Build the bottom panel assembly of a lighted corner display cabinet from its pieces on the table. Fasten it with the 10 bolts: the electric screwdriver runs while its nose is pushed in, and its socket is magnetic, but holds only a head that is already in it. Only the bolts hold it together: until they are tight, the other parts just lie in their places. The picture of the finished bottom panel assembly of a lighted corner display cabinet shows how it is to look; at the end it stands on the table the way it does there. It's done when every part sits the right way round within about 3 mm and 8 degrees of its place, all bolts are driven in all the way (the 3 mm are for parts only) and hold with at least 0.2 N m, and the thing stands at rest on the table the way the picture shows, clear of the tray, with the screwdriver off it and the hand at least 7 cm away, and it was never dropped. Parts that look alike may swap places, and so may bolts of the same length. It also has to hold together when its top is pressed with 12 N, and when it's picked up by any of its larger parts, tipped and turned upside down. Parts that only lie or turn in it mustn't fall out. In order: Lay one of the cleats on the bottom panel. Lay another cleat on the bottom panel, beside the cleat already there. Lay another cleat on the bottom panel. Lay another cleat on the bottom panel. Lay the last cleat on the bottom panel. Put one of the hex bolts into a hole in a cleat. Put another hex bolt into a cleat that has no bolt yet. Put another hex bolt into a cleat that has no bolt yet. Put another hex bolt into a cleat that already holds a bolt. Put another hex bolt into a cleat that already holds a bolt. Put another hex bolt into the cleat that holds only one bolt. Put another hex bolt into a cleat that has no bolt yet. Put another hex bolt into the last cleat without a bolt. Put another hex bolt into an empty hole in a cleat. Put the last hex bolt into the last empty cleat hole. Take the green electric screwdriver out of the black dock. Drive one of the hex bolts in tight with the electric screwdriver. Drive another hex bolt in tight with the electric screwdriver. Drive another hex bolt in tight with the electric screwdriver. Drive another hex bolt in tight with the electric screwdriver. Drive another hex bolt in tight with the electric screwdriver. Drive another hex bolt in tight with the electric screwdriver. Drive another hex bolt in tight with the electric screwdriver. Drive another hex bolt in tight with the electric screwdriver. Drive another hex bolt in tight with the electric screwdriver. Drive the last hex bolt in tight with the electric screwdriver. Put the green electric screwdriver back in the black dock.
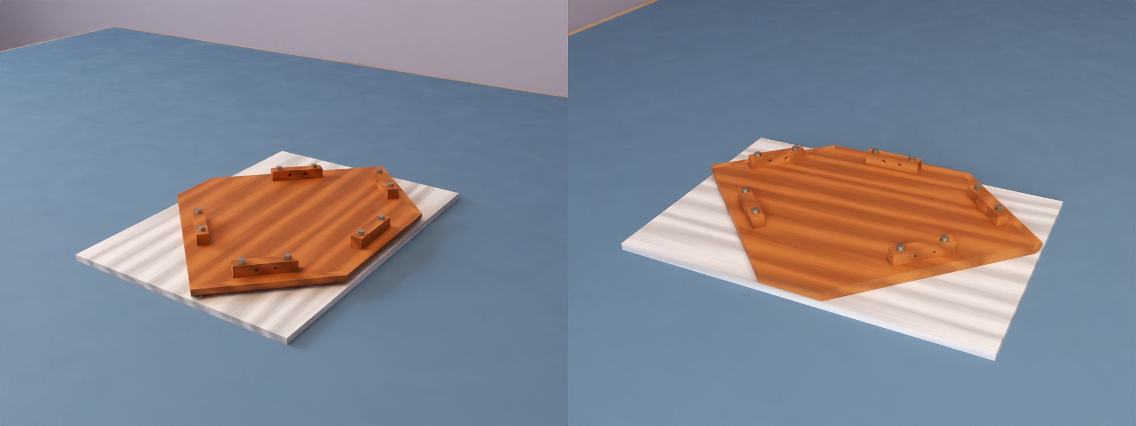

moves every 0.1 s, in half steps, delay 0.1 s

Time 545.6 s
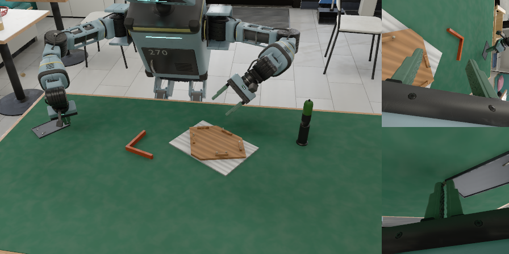C536 R356739591488589544406504466006e347666638 L522695547424561480436433538069e600666626

R606492495475494486500e494486506
R606494495476492489500
R607492493476492489500
R608490489474492488500
R607492491474492488500e515490486
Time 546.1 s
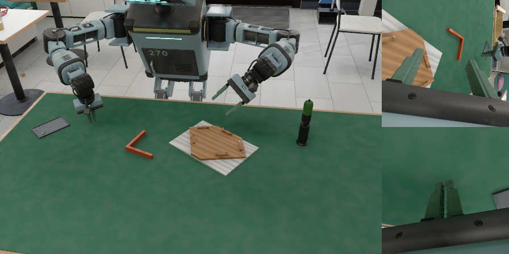C536 R388736589496598519410505458006e346663639 L522695547424561480436433538069e600666626

R607490493474492490500
R605488492476492491500
R606492495476492491500
R608494495474490490500e537494469
R608496495473490492500
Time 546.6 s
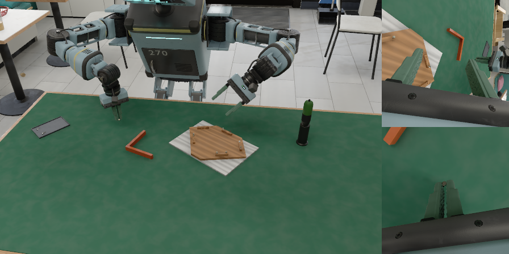C536 R418734587505600495414502450006e352662634 L522695547424562480436433538069e600666626

R607496493473492492500
R607498491473492492500
R607500491473492492500e564504461
R609498493473492494500
R610496496473492494500
